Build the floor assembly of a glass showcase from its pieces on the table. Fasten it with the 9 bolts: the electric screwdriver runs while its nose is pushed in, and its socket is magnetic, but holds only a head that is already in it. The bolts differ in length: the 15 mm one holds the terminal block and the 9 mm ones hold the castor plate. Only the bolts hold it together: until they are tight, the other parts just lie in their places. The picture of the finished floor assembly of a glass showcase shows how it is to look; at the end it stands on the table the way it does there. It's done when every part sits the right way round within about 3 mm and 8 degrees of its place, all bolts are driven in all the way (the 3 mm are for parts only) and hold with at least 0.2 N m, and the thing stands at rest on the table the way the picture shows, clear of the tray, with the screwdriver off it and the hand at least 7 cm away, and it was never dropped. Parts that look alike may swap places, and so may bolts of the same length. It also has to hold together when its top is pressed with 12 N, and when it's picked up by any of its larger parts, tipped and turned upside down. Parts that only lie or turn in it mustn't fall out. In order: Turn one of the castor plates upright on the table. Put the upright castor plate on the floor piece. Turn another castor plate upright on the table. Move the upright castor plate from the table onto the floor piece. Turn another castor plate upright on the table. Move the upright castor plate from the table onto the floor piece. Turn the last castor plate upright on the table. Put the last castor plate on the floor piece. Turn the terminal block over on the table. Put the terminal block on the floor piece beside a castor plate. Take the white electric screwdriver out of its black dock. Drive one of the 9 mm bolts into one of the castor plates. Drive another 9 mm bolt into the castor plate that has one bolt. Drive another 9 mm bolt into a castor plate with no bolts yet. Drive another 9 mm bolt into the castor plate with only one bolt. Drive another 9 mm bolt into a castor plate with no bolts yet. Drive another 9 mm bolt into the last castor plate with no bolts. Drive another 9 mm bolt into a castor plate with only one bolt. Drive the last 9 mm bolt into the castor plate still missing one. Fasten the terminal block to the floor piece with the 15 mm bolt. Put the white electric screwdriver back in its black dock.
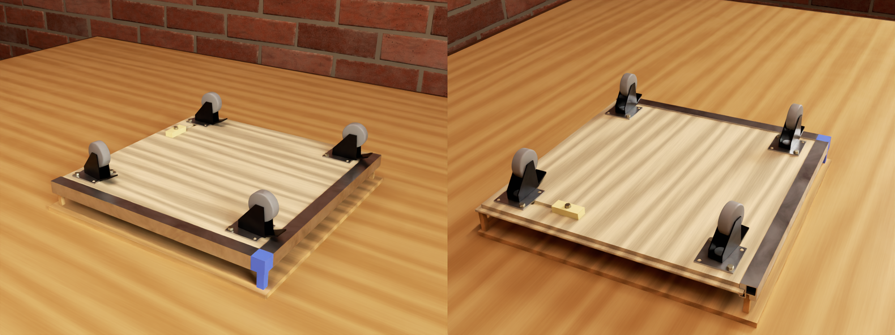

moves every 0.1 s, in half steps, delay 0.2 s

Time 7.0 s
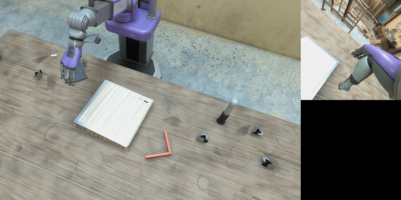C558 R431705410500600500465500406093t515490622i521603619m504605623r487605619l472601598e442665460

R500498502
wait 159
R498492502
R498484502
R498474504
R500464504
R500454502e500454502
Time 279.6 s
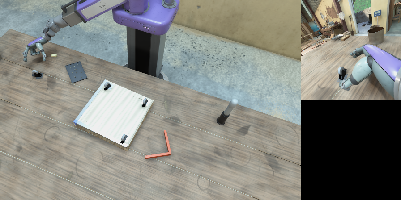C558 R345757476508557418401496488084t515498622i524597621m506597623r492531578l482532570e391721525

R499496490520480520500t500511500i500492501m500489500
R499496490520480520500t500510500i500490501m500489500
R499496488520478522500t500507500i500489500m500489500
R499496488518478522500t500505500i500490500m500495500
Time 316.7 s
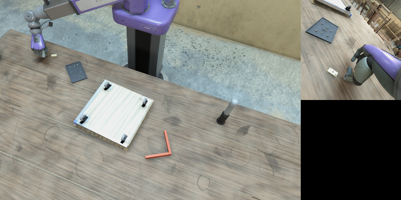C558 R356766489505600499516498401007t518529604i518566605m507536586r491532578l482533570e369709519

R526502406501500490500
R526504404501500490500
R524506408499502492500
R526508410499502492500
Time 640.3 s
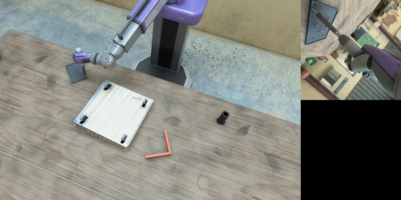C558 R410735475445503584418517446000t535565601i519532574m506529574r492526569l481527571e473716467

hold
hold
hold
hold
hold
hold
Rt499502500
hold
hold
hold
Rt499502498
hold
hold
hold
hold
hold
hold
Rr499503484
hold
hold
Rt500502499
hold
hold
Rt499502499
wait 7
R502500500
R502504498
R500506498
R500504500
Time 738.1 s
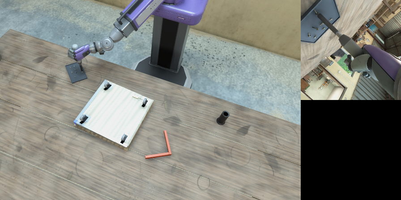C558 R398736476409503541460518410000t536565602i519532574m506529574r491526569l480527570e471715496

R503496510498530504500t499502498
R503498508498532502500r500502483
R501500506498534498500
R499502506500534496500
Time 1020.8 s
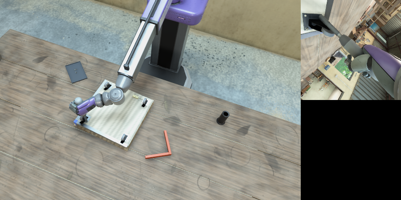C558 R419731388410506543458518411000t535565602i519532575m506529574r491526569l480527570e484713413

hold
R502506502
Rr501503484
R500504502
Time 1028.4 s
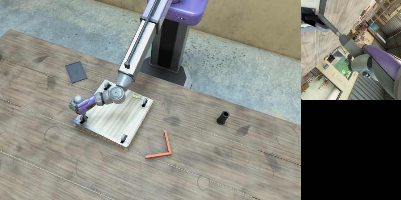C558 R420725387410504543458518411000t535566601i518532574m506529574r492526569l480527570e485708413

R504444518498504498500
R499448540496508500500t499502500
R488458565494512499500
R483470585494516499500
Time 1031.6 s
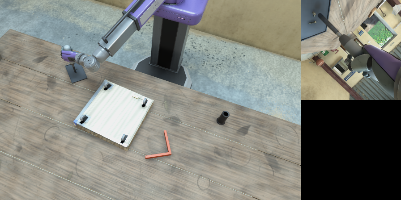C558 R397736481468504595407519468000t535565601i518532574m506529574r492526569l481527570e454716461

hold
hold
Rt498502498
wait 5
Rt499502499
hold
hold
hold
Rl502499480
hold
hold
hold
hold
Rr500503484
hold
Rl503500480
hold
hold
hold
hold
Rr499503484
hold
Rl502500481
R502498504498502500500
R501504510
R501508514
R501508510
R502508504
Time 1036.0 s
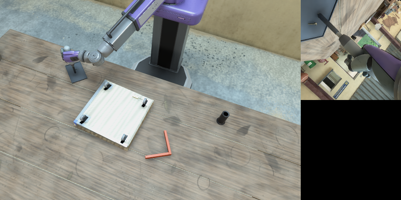C558 R392739480439505579423519439000t535565601i518532574m506529574r492526569l480527570e459718474

R487498487498466500500
R487498489498466500500
R487498489500466500500
R489498487500466500500l503500481
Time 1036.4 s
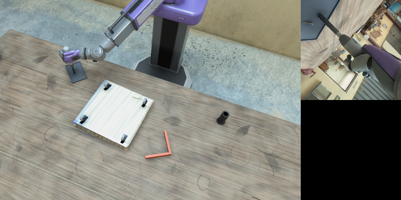C558 R388739476421505562440519422000t536565603i519532575m506529574r492526569l480527570e460718483

R489498489498466500500t498503498
R491498491498470500500
R494498496500482500500
R498496500t499503498
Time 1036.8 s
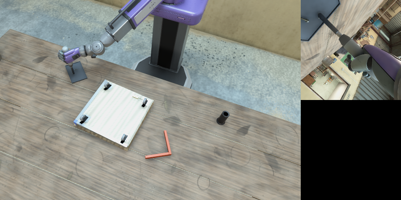C558 R385739473409505542460518410000t536565602i519532575m506529574r492526569l481527570e459718491

hold
R502492502
R502488502t498502498r500503484
R504486502498502500500
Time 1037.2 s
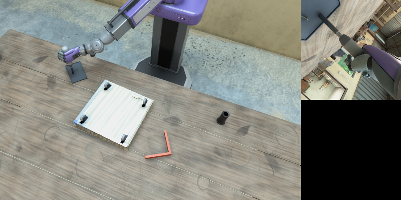C558 R385738473408504539462519409000t536565602i519532575m506529574r492526569l481527570e459717493

R507488507498512502500
R513488511496522506500l502499481
R517488511495530508500
R517488509496534506500t499502499
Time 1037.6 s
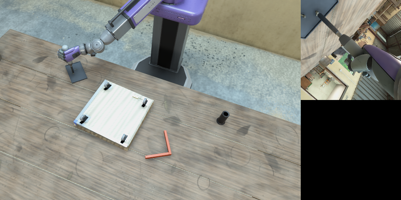C558 R386736474411503546455516412000t535566601i519532574m506529574r492526569l480527570e460716490

R515490509498536504500
R515492509498538502500
R515494507498538500500
R511496507498538498500l502500481
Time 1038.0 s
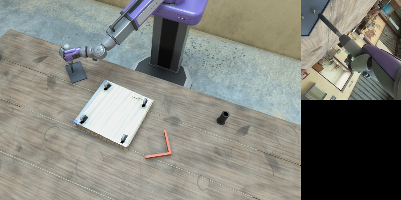C558 R390734477426501567433512426000t535566601i519532574m506529574r492526569l480527570e462717480

R510498505498538496500
R506500504498538496500
R504500502499538494500t499501500r499503484
R502500502499536492500
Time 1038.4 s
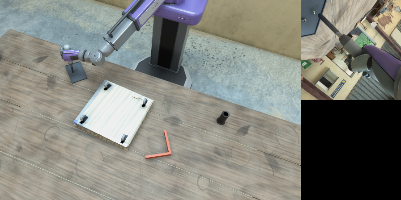C558 R393735479446502584416513447000t535566601i519532574m506529574r492526569l480527570e458717469

R502500500499532492500
R502500500501526492500l503500481
R502498500
hold
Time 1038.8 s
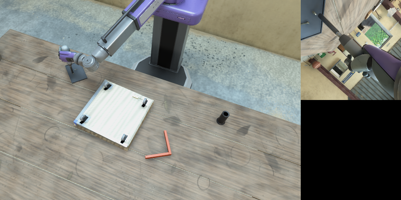C558 R394735479467504594407518467000t535565602i519532574m506529574r492526569l480527570e451716459

hold
Rt499502499
R500498502l502500481
hold
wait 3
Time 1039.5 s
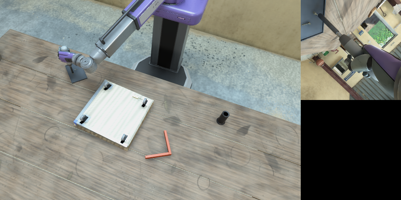C558 R394735479469504595407519469000t535565602i519532575m506529574r492526568l481527570e451716459

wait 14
Rl502499481
hold
hold
hold
Rl502500481
hold
hold
Rr500503484
Rt498503499
Rl503500481
hold
hold
hold
R500498504
R499504508t499502498
R497508512
R497510510l502500481
R500510504r499503484
R502508502
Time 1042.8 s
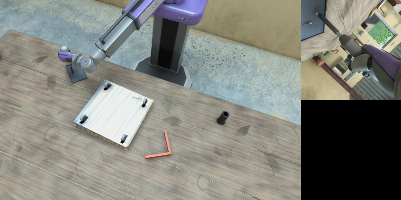C558 R394737481469504595407519469000t535566601i519532574m506529574r492526569l481527570e450718460

R500506502
R500504502
R500504502498498500500
R494502498500486500500
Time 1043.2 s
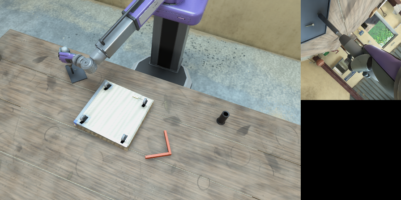C558 R393739481469504595407519469000t535566601i519532574m506529574r492526568l480527570e450719460

R490500495500474500500
R488498495500468500500t499502500
R487498493500466500500
R485496493500464500500
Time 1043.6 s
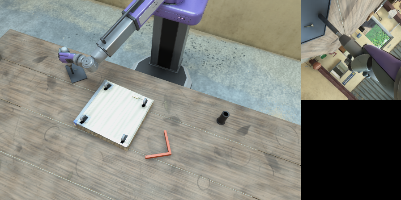C558 R392739480457505590412519457000t535566601i519532574m506529574r491526568l480527570e453719465

R485496493500464500500
R485496493500464500500
R487498491500466500500
R489498489498466500500t498502498l502499482
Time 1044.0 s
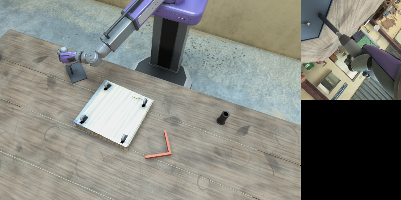C558 R387739478436504577425519437000t536565602i519532575m506529574r492526568l480527570e456718474

R491498489498466500500
R489498489500466500500
R487498487500466498500
R489498487498464498500t499502499
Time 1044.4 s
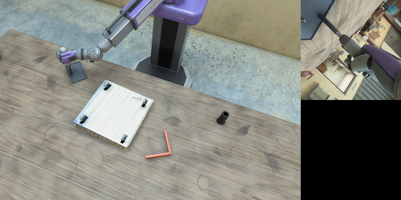C558 R384739474420504559442519421000t535565601i519532574m506529574r491526569l480527570e457718483

R493500489498468498500
R492500495500480498500
R494500498
R496500500l502500481
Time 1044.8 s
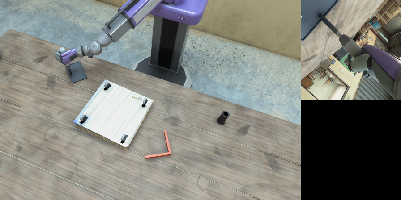C558 R382739471408505540462519410000t535565601i519532574m506529574r491526568l480527570e455717490

R496498500
Rr500503485l503500481
hold
R500496500
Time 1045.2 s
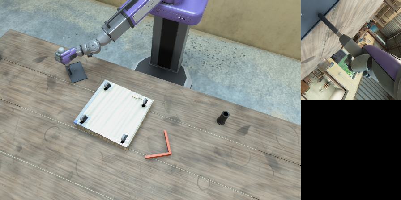C558 R380739471408506538463520409000t535565601i519532574m506529574r491526568l480527570e454717491

R500494502
R502488502
R504486502
R513492507
R519498512498498500500
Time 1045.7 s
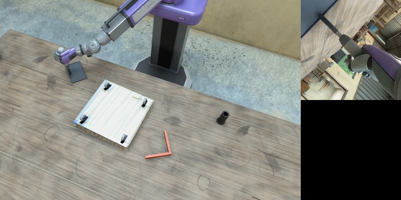C558 R380738471408505538463520409000t535565601i519532574m506529574r492526569l481527570e455716491

R513500509
hold
Rt499502500
Rl502500482
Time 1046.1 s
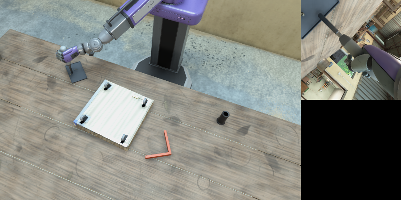C558 R383738472407505537464519409000t535565601i519532574m506529574r492526569l481527570e457716493

hold
Rr499503484
hold
Rt499503498
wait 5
Rt499502498
hold
hold
hold
hold
Rr500503484
hold
hold
hold
Rt498502499
hold
hold
hold
hold
R502498500500500500500t499502500
R504502500
R502504498502500500500
R498502496r499503484
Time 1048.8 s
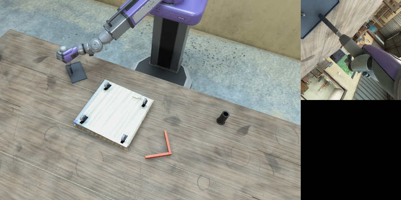C558 R383738472407504538464519409000t535565602i519532575m506529574r492526569l480527570e457717493

R496500496l502499482
R496498498t499502498
R496498500
R498496500
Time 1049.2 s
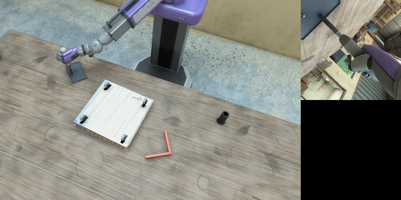C558 R383739471407503538464520409000t535565602i519532575m506529574r492526569l480527570e457718491

R498492500498500500500
R496490500
R496492500
R496494500
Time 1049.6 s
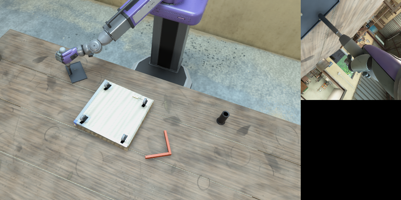C558 R382738470407503538464519409000t535565601i519532574m506529574r492526569l480527570e456717491

R496494500
R496494500
R498494500
R498496502l502500481
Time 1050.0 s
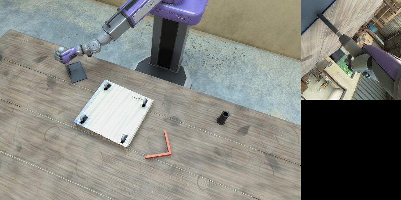C558 R381737470407503538464519409000t535565601i519532574m506529574r492526569l480527570e455717491

R498496502
R496498500
Rl503500481
hold
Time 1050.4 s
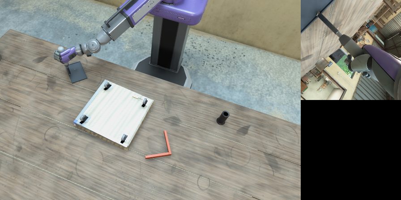C558 R380737470407503538464519409000t535565601i519532574m506529574r492526569l480527570e454716491

hold
hold
hold
hold
hold
Rl502500482
hold
hold
hold
Rt498502499
Rr500503484
hold
hold
hold
Rt499503499
hold
hold
hold
hold
hold
hold
hold
Rt499502499
hold
hold
Rr499502484
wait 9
Rt498502498
R503496506498510500500
R507496511498522502500
R509496513500528502500t499502499r500503484
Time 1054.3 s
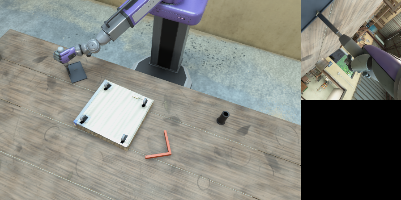C558 R380737470408503538463519409000t535565602i519532575m506529574r491526569l480527570e454717490

R507498513500528500500
R507498511498528496500
R505500508498528496500
R504504504500518496500
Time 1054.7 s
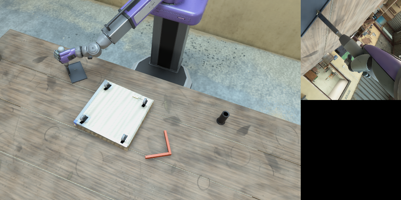C558 R382737473417502555446518418000t535565601i519532575m506529574r492526569l480527570e455717483

R502506500500508498500
R500506502
R500504502
R500502502l502499482
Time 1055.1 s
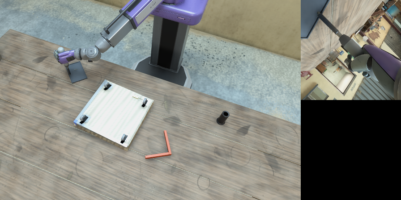C558 R382738474423503564438519424000t535565601i519532575m506529574r492526569l480527570e455718479

R502502502t499502500
R501502514500512498500
R500502528500524500500r499503484
R497502534500530500500
